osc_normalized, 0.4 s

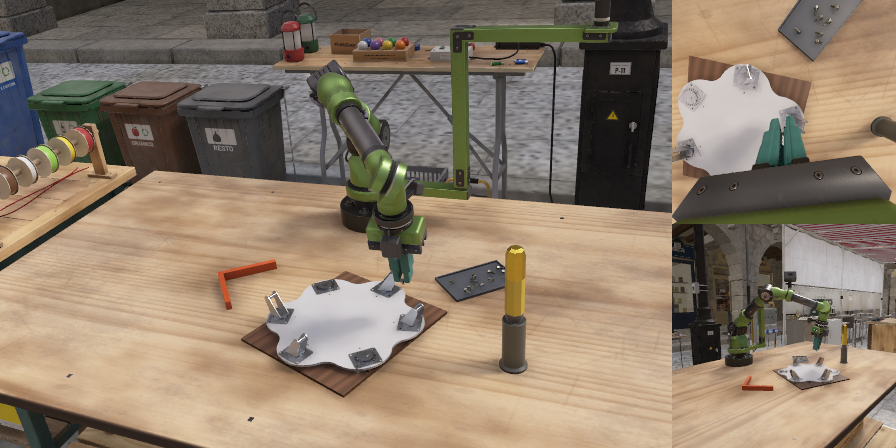R 419 217 120, -23 -1 -97, -4 100 0, 8. Camera 1437 589 783, -80 -39 -45, -39 92 -10

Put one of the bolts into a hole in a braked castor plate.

[0.431, -0.107, -0.147, -0.063, -0.456, -0.495, 0.88]
